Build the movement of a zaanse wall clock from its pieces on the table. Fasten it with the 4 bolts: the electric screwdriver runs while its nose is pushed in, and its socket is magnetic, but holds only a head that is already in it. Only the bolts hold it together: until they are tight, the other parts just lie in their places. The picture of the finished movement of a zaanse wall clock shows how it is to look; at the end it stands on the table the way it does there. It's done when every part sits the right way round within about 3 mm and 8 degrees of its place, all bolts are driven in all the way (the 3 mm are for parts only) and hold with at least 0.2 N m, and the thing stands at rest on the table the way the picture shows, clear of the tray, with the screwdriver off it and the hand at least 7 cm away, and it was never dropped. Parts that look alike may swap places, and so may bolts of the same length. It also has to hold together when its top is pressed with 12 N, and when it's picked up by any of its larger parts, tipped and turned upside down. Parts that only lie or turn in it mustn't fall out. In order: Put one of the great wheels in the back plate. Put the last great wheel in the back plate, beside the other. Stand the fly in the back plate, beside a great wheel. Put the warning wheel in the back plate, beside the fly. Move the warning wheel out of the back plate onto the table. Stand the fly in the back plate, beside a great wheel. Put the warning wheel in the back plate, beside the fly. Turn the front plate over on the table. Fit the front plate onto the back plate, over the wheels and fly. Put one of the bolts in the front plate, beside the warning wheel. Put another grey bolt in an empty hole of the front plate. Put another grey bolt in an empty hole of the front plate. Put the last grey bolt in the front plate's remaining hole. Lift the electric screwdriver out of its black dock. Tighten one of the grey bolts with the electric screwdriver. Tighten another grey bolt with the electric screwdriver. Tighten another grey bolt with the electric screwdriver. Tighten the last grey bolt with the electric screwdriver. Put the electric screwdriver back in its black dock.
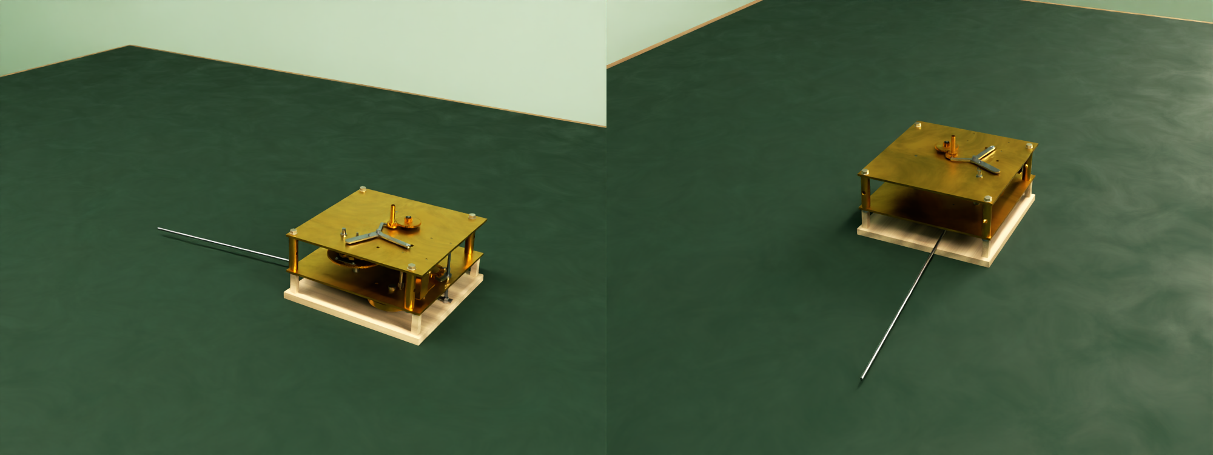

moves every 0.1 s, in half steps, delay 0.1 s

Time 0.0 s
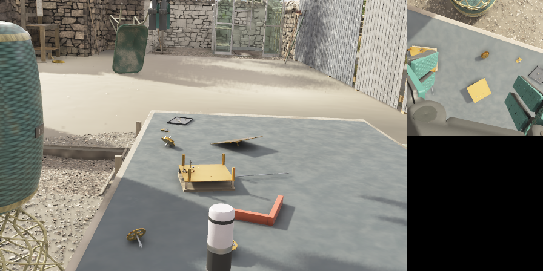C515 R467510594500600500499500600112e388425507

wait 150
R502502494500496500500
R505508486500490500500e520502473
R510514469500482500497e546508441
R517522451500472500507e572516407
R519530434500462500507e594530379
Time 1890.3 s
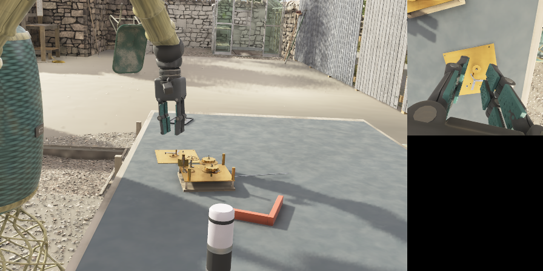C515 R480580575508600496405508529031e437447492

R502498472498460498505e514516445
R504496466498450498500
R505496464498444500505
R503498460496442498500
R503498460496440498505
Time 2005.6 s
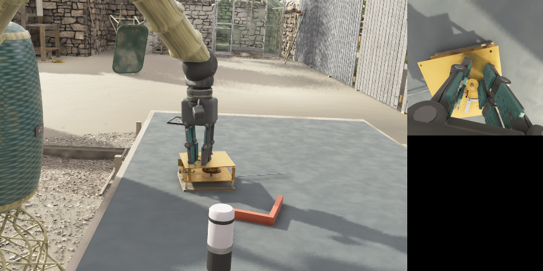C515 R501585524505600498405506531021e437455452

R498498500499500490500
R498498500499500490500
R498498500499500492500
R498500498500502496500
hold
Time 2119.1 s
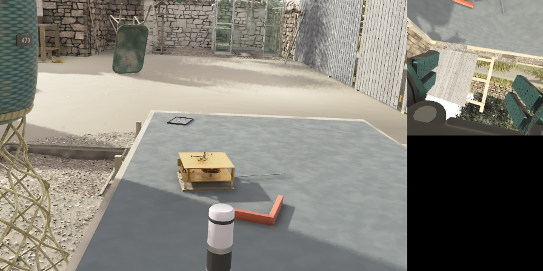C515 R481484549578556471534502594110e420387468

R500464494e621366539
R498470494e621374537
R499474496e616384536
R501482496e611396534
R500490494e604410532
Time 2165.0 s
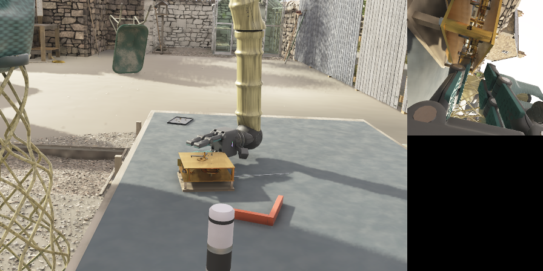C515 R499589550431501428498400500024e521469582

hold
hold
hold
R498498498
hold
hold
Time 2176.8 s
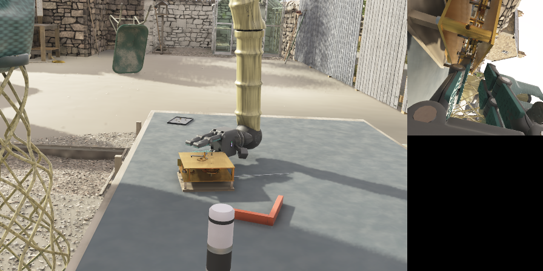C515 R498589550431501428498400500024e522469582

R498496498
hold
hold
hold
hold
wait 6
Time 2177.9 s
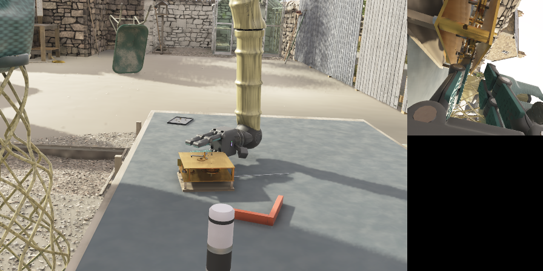C515 R498588549431501428498400500024e522469582

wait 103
R498498498
hold
hold
hold
hold
hold
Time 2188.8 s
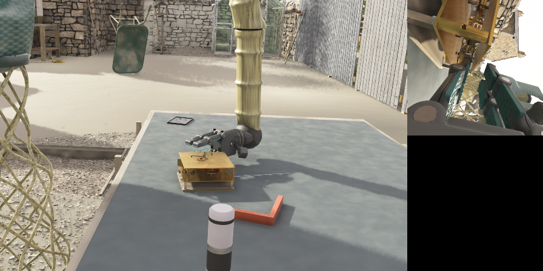C515 R498588549431501428498400500024e522468582

hold
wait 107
R500498502
R502498504
R505500508
R507500509
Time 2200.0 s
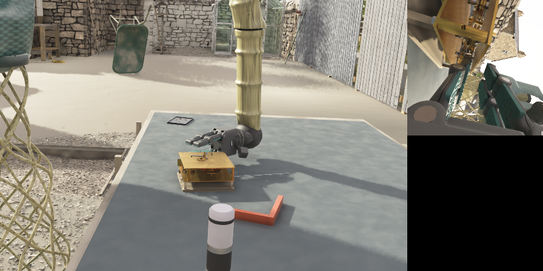C515 R499588550431501428498400500024e522468582

R509500511
R511498513
R511498515
R510500515500498498500
R505502512502496498500
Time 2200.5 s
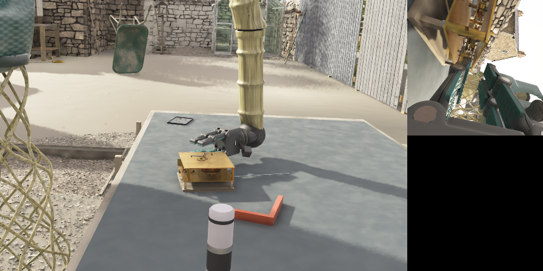C515 R502588553431502428498400500024e521469584

R501500508504492498500
R495498507504490498500
R490498505504488498500
R490500501504486498500
R490500499504484498500
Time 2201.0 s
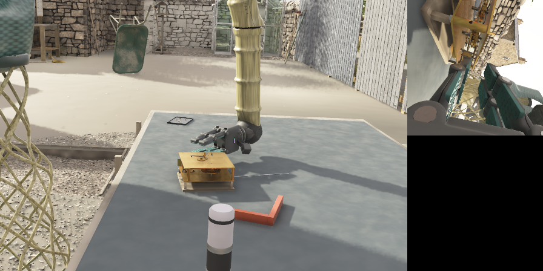C515 R502589555437505423496400497024e520467587

R490500501504484498500
R488500503502486498500
R488500501502486498500
R488500501502484498500
R490500503502484498500
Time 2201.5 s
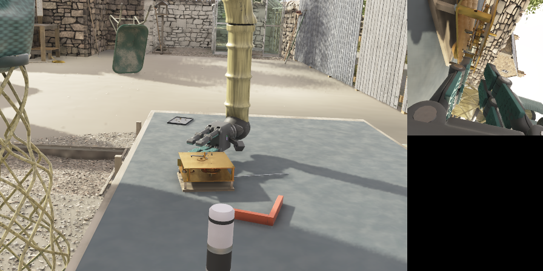C515 R499589555450508414495400493024e517464595

R488498503500484500500
R490498503500484500500
R490500501498486500500
R488500501498486500500
R490500501498484500500
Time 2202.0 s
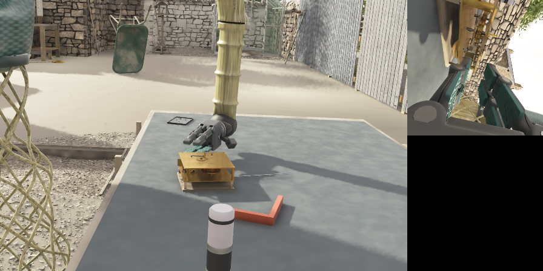C515 R496589556462508408496400493024e514464602

R490498503498484500500
R488500503496486500500e486506523
R490500501496486500500
R490500501496486500500
R490498503494486501500
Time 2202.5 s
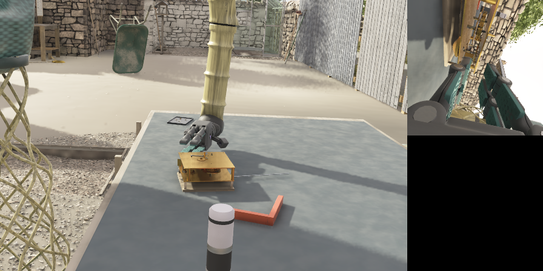C515 R494589556475505403497400495024e509466609

R490498503494488503500
R492498501496490502500
R494500501498494500500
R496500500498496500500
hold
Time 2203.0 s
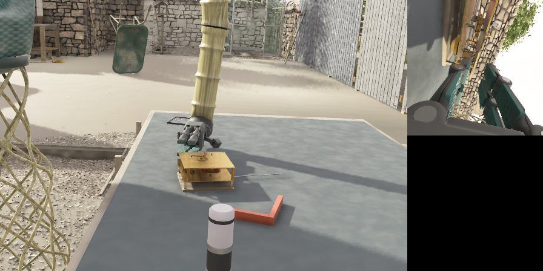C515 R492589556486501401499400499024e505468616

hold
hold
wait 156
R498498500
R498498502
R499498506
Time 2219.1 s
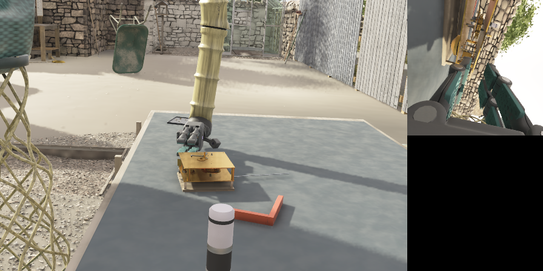C515 R492589557486501401499400499024e505468616

R501498508
R503496510500502500505
R503496510502504500500
R505498508502506500500
R506498503504510498500
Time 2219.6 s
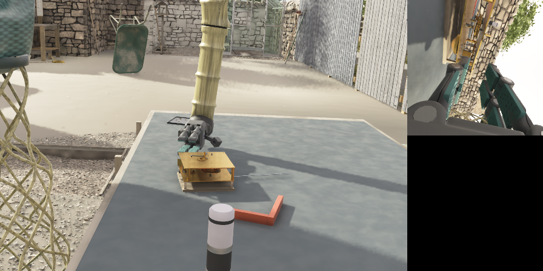C515 R492589559484502401499400498029e505467616

R508498501504512498503
R510498499504512500500
R508500499502514500504
R508500497502514498500
R510500497502514498504
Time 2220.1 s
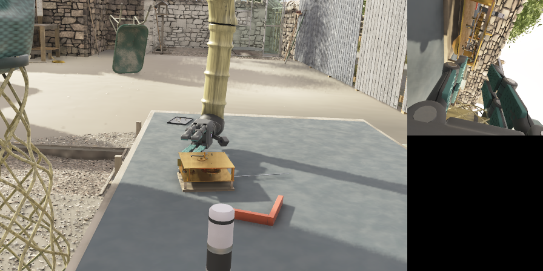C515 R495588559473505404497400496036e509465610

R510498497502514500500
R508498497502514500503
R508500499500514500500
R510498499500514500504
R510498499500514500500
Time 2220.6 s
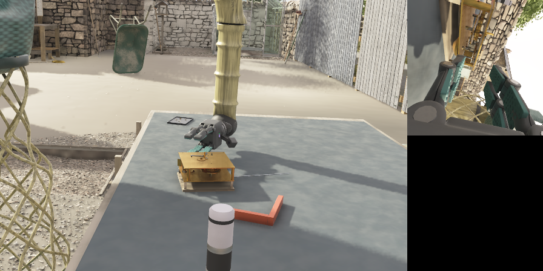C515 R498588559459506409496400495048e514465602

R508500499498514500503
R508498497498514502500
R508498497498514502504
R508498497498514500500
R508498497496514500500
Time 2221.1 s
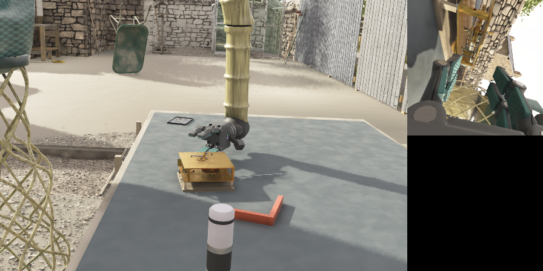C515 R500588558448504415497400497055e516466597

R508500501496512502500
R506500501498510502503
R504498500498506500500
R500498498498504500500
hold
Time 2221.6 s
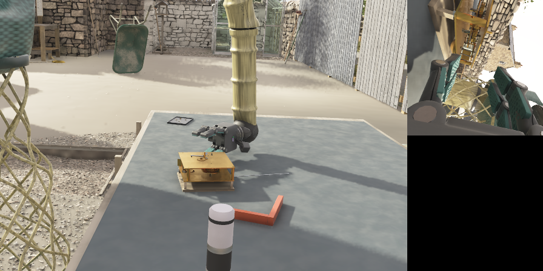C515 R502588558440502420498400499058e518468593

hold
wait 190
R500498500500500500497
R500498498500502500507
R502498496500506500490
R504498496502508500494
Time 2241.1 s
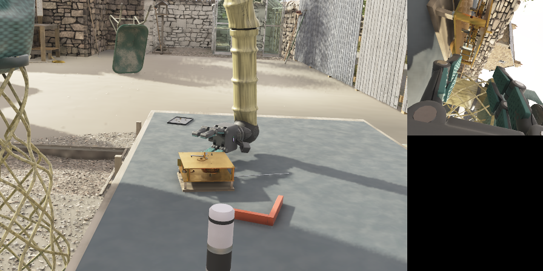C515 R503588558440502420498400500055e518469592

R505500493502510498489
R505500493500512498500
R503498494500512500491
R503498494500512500500
R505498493500512500485
